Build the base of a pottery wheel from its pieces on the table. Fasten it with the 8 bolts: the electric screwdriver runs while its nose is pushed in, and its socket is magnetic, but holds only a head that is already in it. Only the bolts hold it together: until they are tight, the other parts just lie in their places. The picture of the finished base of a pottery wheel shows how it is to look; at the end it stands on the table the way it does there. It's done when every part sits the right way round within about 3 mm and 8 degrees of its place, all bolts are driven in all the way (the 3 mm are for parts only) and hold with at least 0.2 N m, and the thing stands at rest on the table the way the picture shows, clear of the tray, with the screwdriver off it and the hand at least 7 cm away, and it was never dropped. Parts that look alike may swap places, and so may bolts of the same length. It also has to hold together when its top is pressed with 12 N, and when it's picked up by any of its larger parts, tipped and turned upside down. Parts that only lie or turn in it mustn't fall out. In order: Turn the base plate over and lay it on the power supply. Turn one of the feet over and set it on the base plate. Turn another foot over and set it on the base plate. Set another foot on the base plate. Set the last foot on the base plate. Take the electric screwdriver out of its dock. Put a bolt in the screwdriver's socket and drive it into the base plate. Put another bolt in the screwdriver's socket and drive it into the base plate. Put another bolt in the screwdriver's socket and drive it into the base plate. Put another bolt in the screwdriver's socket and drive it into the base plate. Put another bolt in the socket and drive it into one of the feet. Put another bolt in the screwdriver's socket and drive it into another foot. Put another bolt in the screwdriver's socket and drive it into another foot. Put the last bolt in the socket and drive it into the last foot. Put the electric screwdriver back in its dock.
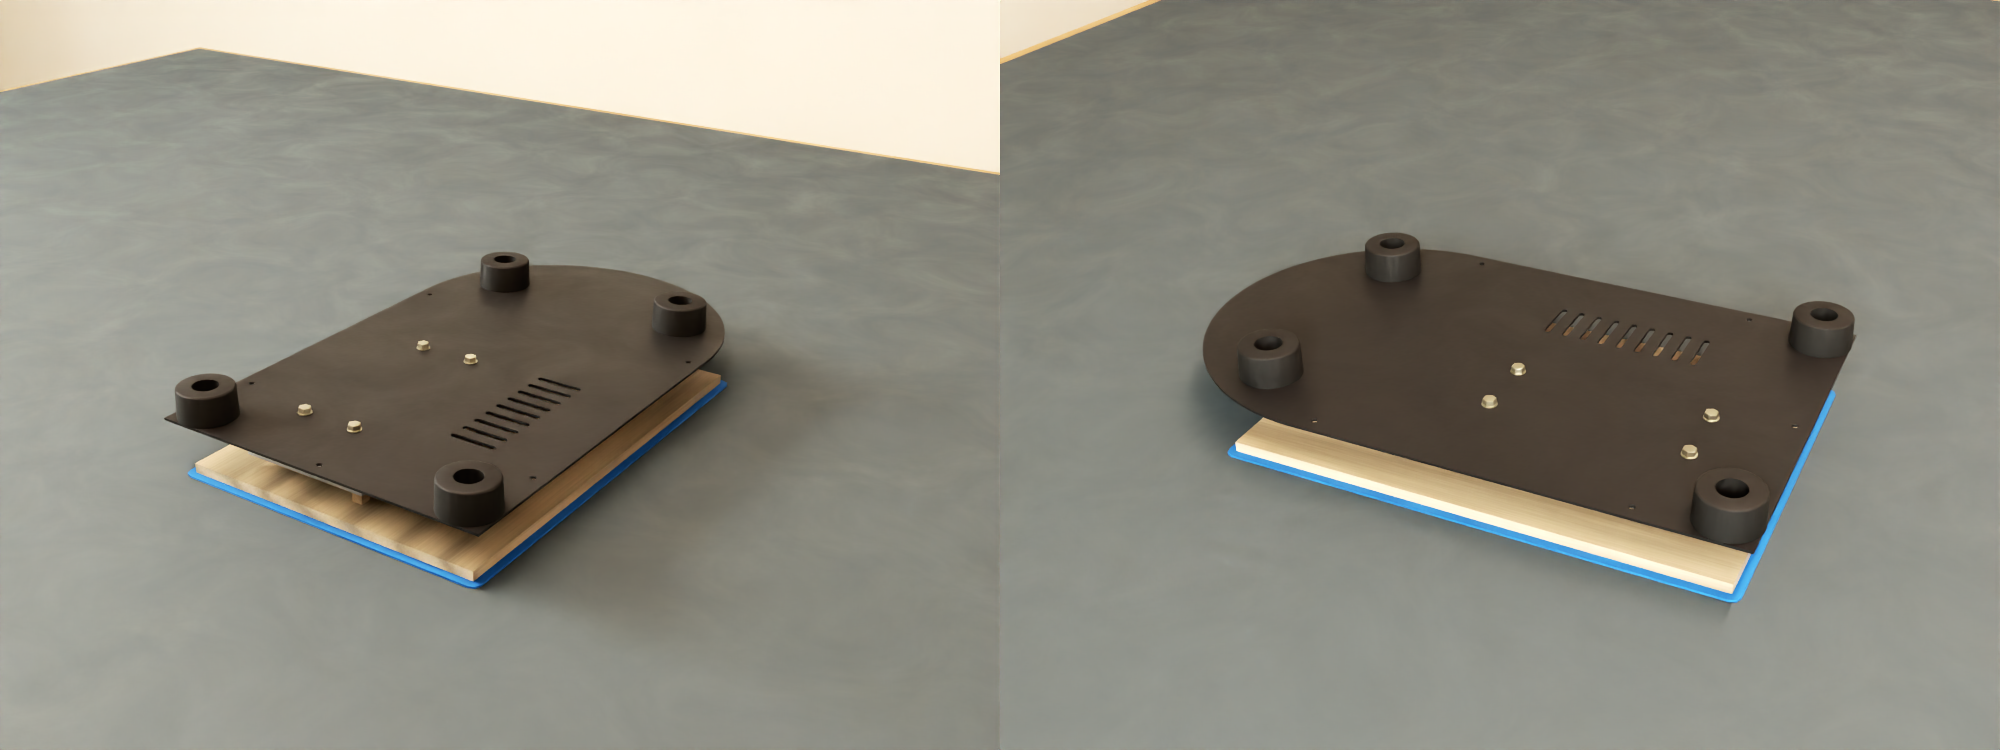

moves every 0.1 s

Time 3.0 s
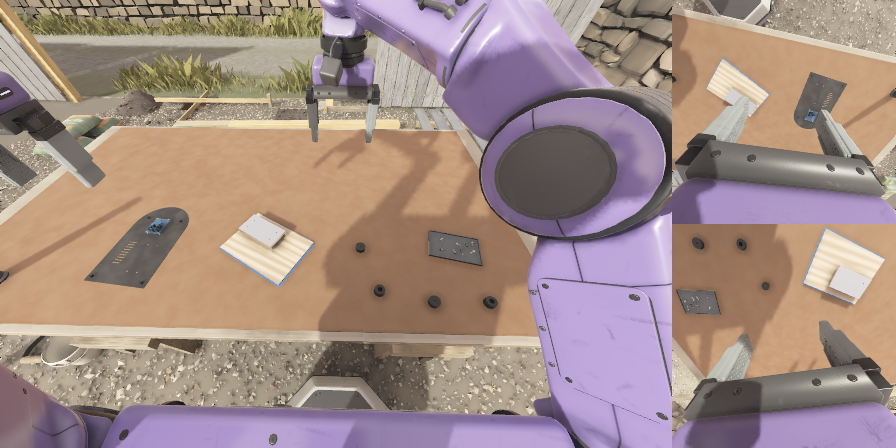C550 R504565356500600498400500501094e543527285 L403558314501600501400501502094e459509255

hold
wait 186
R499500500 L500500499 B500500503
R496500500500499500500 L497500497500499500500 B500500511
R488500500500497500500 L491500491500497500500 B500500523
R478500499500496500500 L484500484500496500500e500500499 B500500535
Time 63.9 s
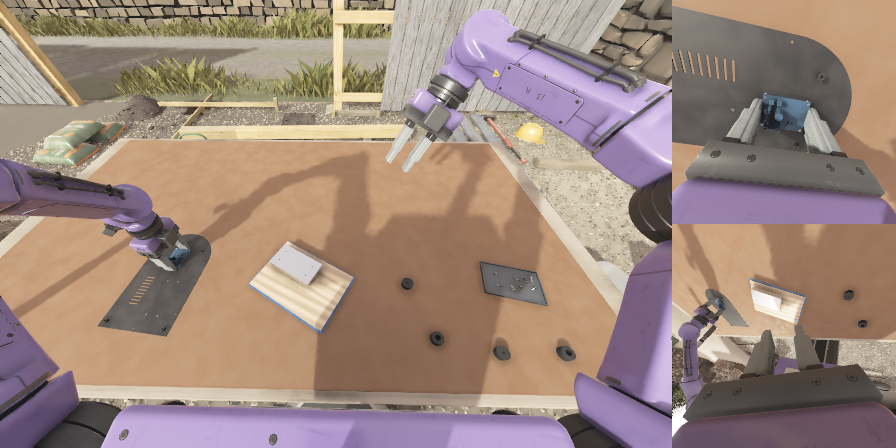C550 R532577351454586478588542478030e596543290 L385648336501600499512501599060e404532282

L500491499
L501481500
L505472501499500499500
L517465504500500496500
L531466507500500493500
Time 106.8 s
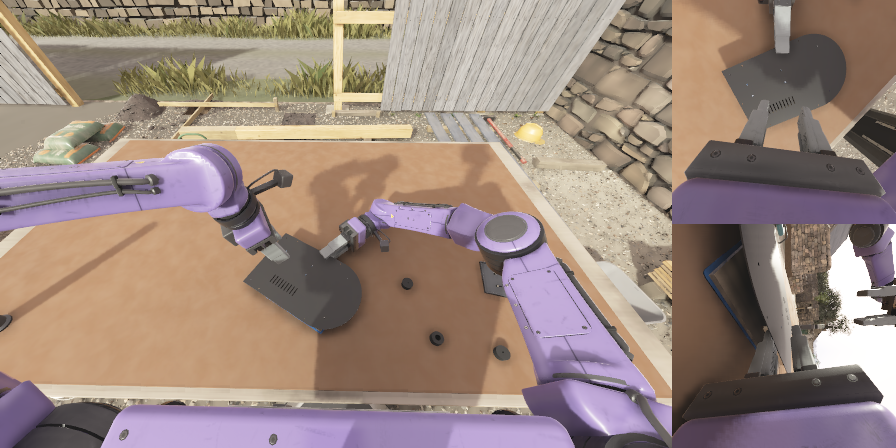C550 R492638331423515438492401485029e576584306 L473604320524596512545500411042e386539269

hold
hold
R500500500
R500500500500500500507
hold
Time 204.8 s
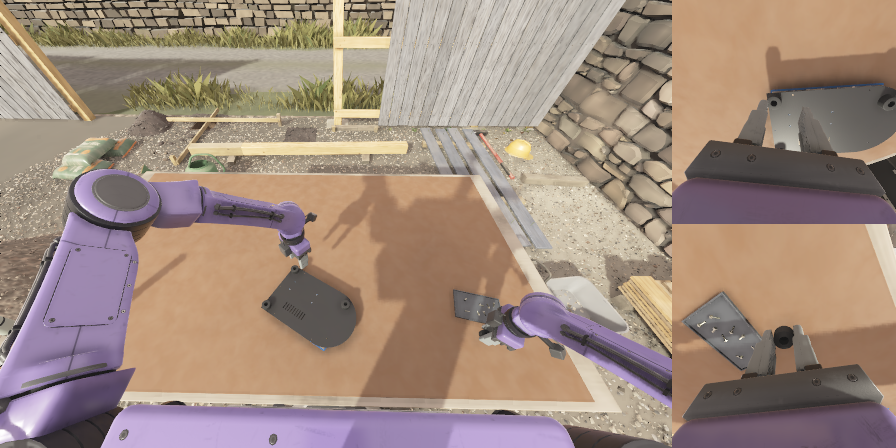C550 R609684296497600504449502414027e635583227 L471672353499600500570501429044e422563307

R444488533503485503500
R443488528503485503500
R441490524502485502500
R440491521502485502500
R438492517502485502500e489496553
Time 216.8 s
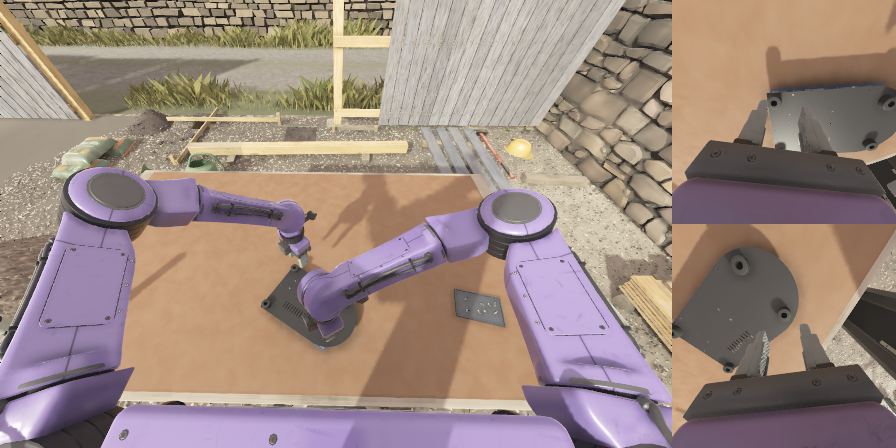C550 R495663295502600501550500413044e570572307 L471670353499600500570501429044e422562307

hold
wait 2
R499500500 L499500500 B501500504
R496500500500499500500 L494500498500499500500 B506500517
R490500499500496500500 L483500496500497500500 B513500535
R482501499500493500500 L470501494500494500500 B520501551
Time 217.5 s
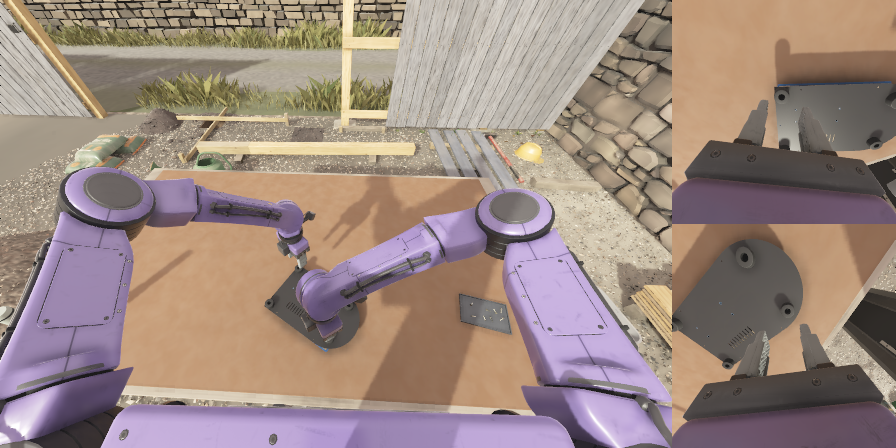C550 R494663295502600501551500414044e568572309 L468670353499600500571501430044e420561307

R478501499499492500500 L463502493500492500500 B523501560
R480501499500493500500 L467502492499493499500 B523501560
R489499498500496500500 B520501552
R500499497500499500500 L499498496500499500500 B514501538
R511499499500503500500e509501500 L517498502500503501500 B507500519
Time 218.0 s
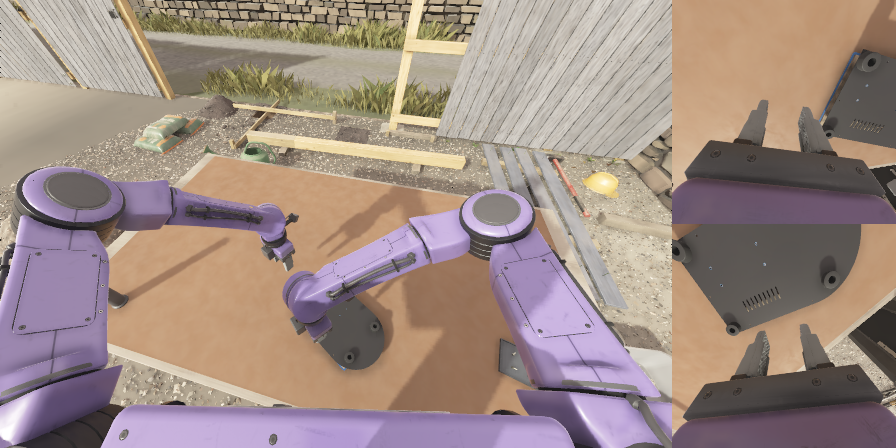C550 R489663293502600501558499418044e564573307 L459670349500600500576500435044e415559302

R519499501500507500500 L531498507500506501500
R521500502500508501500 L536499509500508501500
R518500502500507500500 L530499508500507500500
R511500501500504500500 L519500505
hold
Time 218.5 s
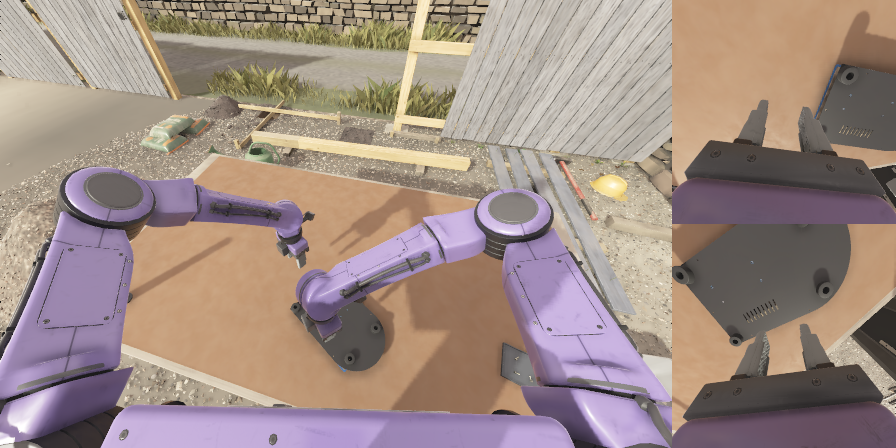C550 R494663294502600501550500414044e569572307 L469670352499600499570500429044e421562306

hold
R500500500
hold
hold
hold
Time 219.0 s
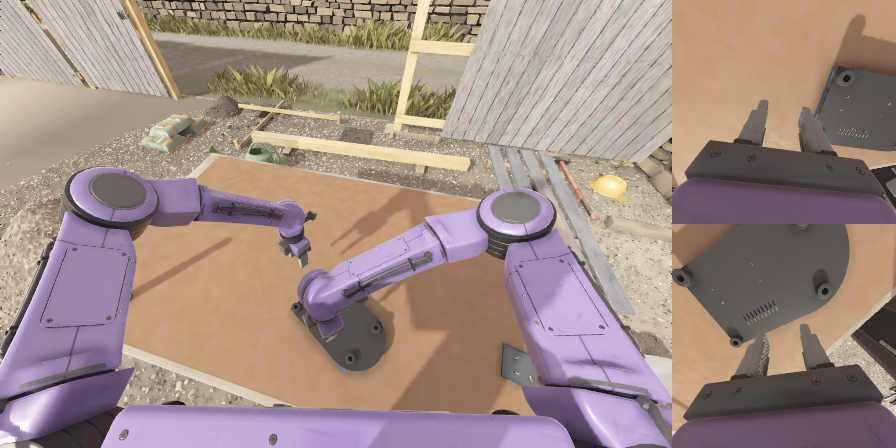C550 R495663295502600501550499413044e570572307 L471670353499600500570500429044e422562307

hold
hold
hold
hold
R500503500 L500503500
R500510500e500510500 L500510500e500510500
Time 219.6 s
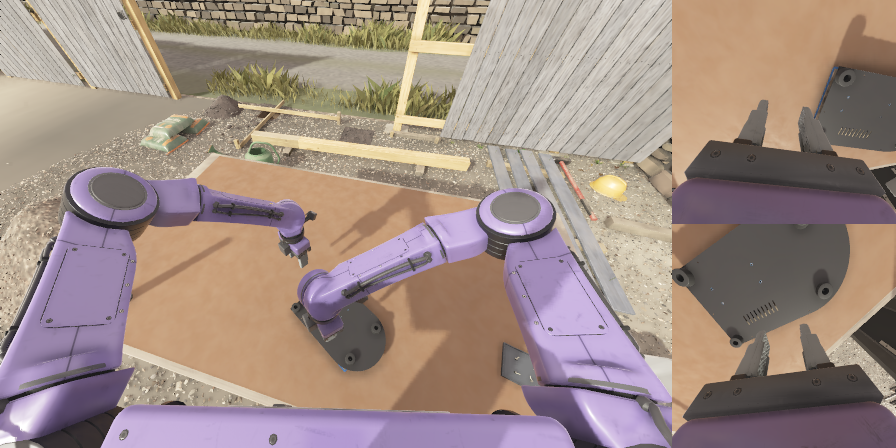C550 R495664295502600501550500413044e570572307 L471670353499600500570500429044e422562307

R500519500e500520500 L500519500e500520500
R500527500e501528500 L500527500e500528500
R500530500e501531500 L500530500e500531500
R500529500 L500529500e500529500
R500522500 L500522500
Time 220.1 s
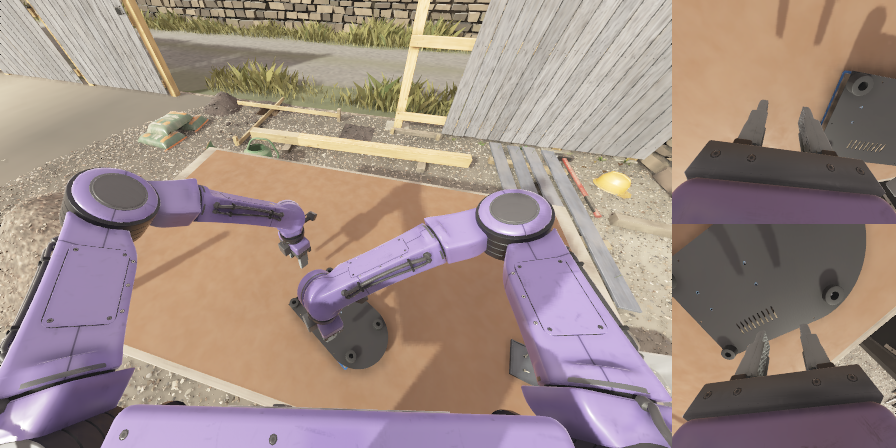C550 R495664295502600501550499413044e570572307 L471671353499600499570500429044e422561307

L500512500
hold
R500502499
hold
hold
hold
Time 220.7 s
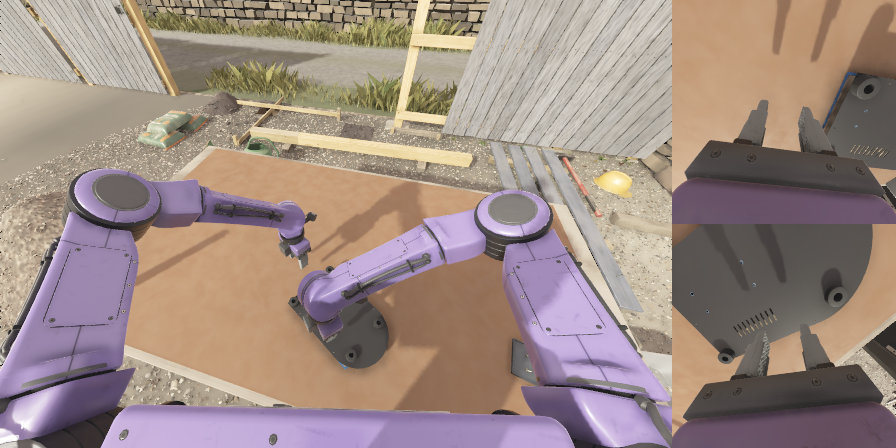C550 R495665295502600501550499413044e570573307 L471671353499600500570500429044e423563307

hold
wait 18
R501500500500500500503
R504500499499502501500 L497498502500499500500
R509500498497504503494 L493496505500497500500
R519498495493510507500 L484491512501493500500
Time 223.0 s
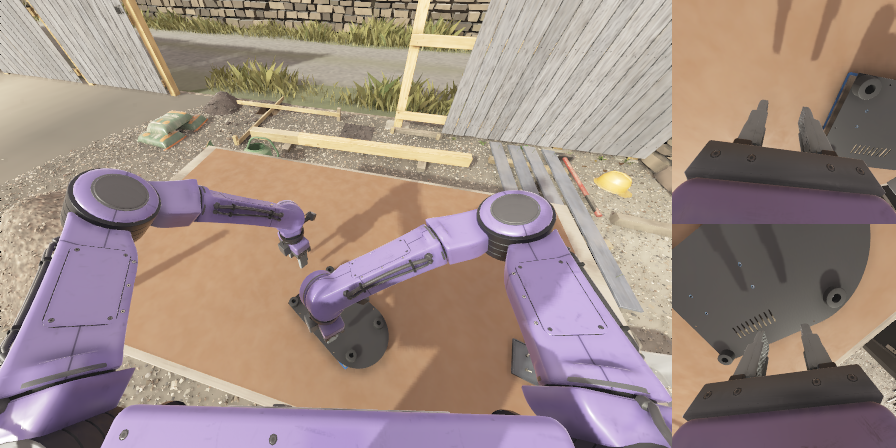C550 R496665294501600499549499413040e571573307 L470671353499600500571500429044e422562307

R530497493488516510497 L474487518502489500505
R542495491484522514500e580512476 L464482524503485501500
R551495489481526516497 L457477528503482501500
R556495488479529516500 L453475529503480501500
R558496488479529514497e587514436 L450475529503479500500
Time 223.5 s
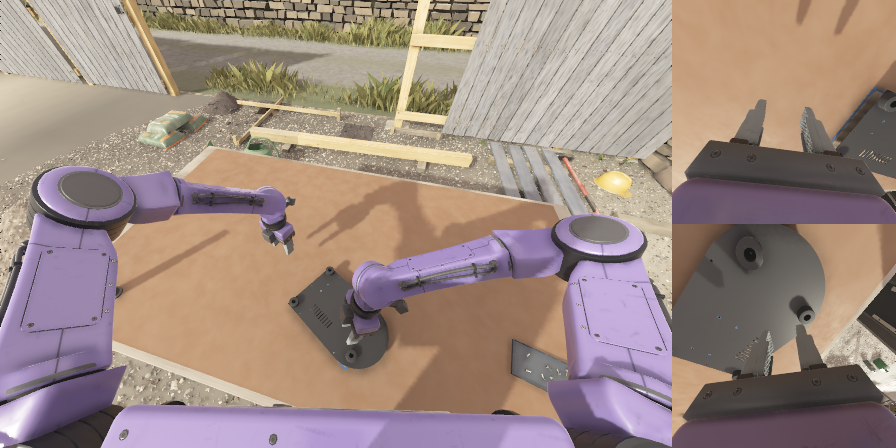C550 R513664290479596481522485403034e602578296 L455664363498600503584503446049e415559304

R558496490479530512500 L449476527503478500500e479494489
R558497491480530511497 L448476525503477500500
R559498491480530509500 L447476523503476500500
R560499492481530507497 L446476521504475500500
R561500493481530505500 L445475519504474500500
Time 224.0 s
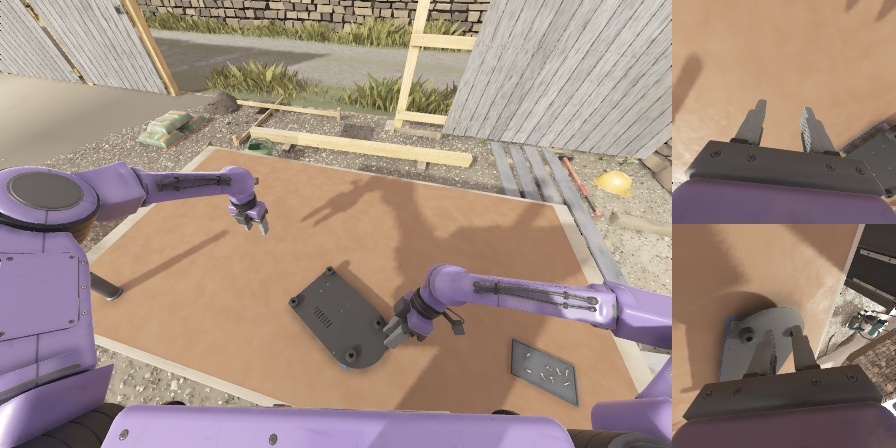C550 R537662286454583470484459410025e630581264 L432654373497600507597504477049e407556299

R562500494482530503500 L445474517503474500505
R563499495482529501500 L444474515503472499500
R564499495483529500495 L443475512503471499500
R565500495484530498500 L442475510503470499500
R565501495484530496496 L441476507503469499500
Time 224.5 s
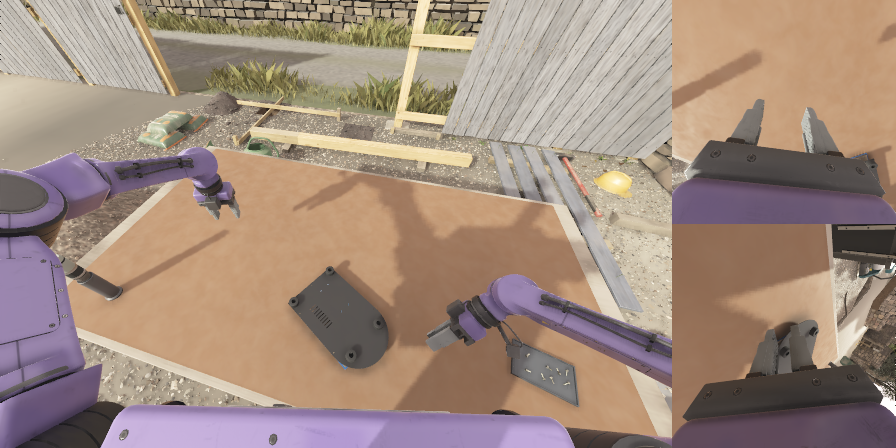C550 R563662284439575474452439437020e636581234 L408643378495599510598503517054e402554295

R565502495485530494500 L441476504503468498500
R564503496485530492497 L441477501503467498500
R565503497486530490500 L440478498503466498500
R565502497487530487500 L440478495502465498504e487501489
R567501497488530485500 L439479491502463498500
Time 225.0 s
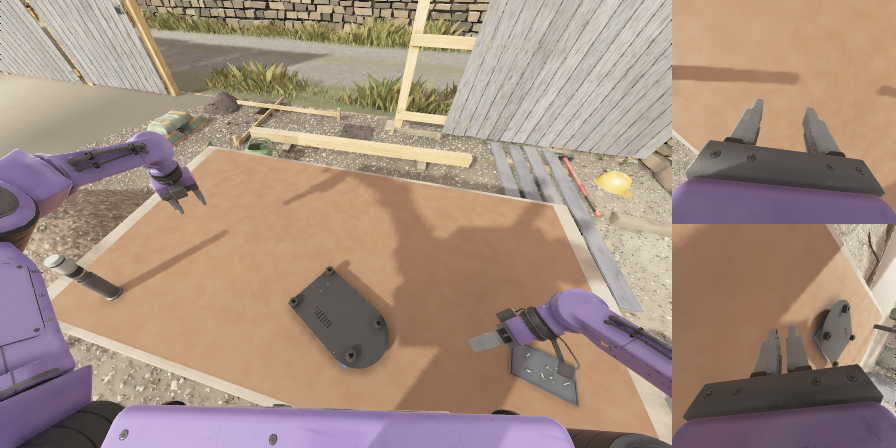C550 R589662283439578487425437477013e633581215 L383633378493599511579499561058e397553291

R567502497489529482497 L440479487502461497500
R568501497490529479507 L441480484502460497500
R570501498492528476500 L442480482502459497500
R571501498493527474500 L443482480502457497500
R570501498494525471500 L445483477502455497504
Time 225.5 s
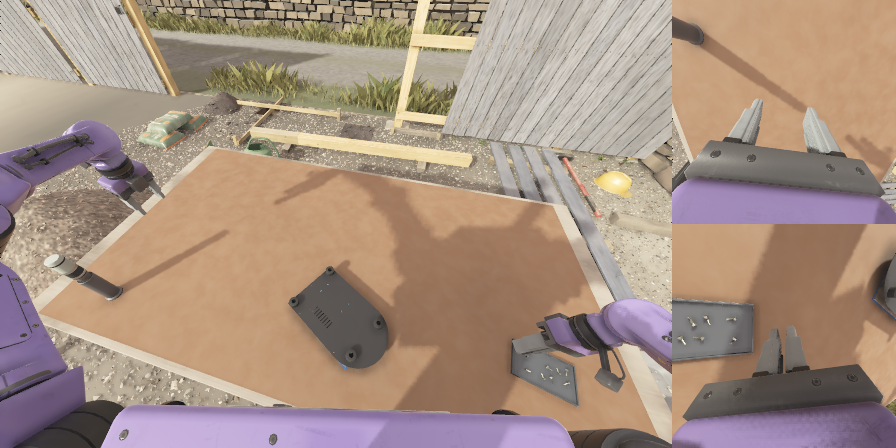C550 R617663282460592497410461519010e630577206 L358625370492599510532494594058e392553287

R565500498496522471500 L447484472502453497500
R557498498497518472500 L449485467502452496500
R545498498498514477500 L450488462502449496500
R531498498498509483500 L451490459501447495500
R519499499499506489500 L455494455500444495500
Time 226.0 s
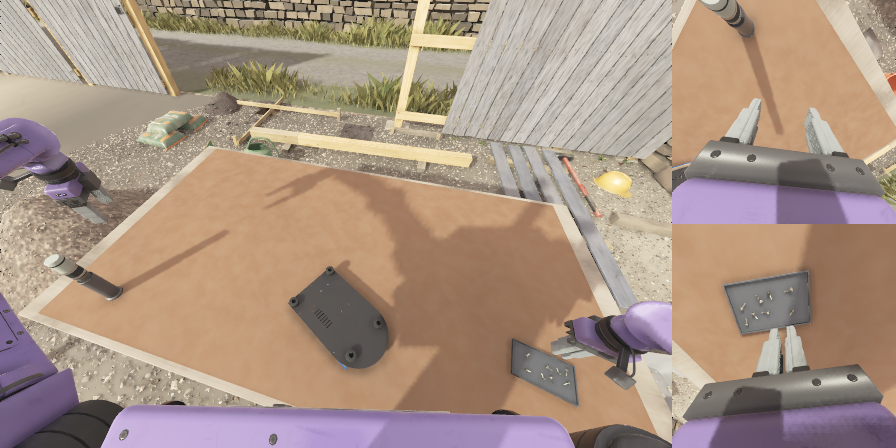C550 R639663280494600499410495543010e629574204 L338620355492599507462491592062e387553282

L459496452500443495503
L466500449500442494500
L472504448500441494495
L478507451499444494500
L482508455499448495500
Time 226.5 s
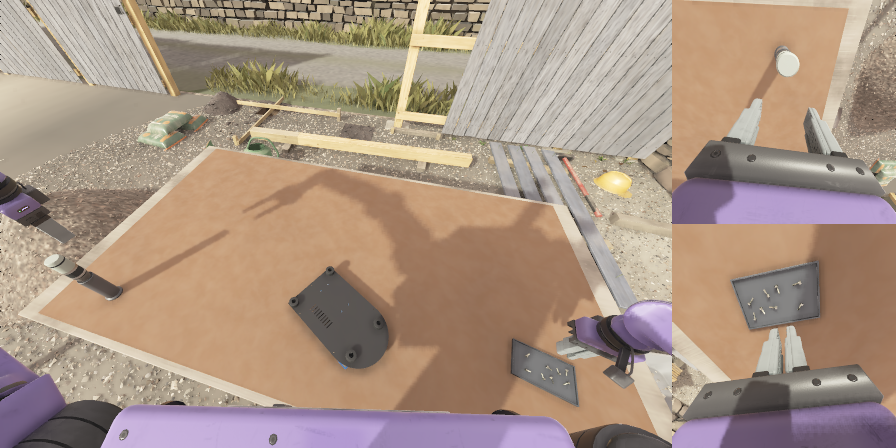C550 R642663280498600498411499546010e629574204 L326620334497600502406496533060e382551273

L487507465499458495500
L491506474499470497500e493500486
L495503485499482498500
hold
L500500498
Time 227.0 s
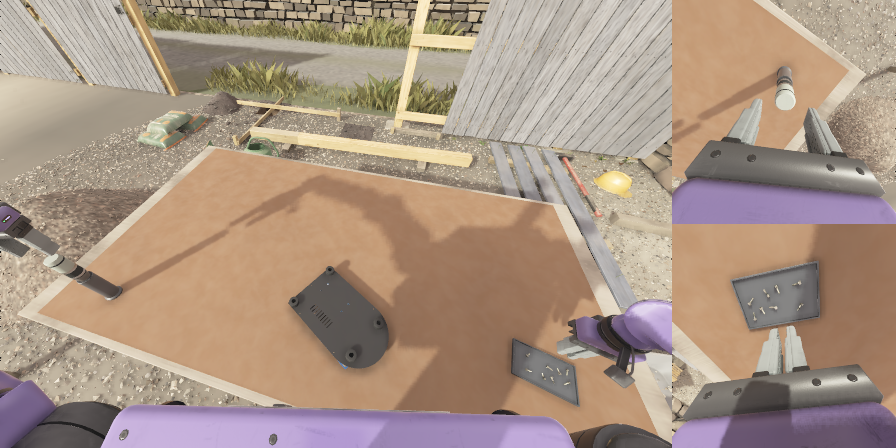C550 R642662280499600498411499546010e629574204 L323621324501600501400501492060e379550267

hold
hold
hold
hold
hold
L500500500
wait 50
L500504500
L500509500
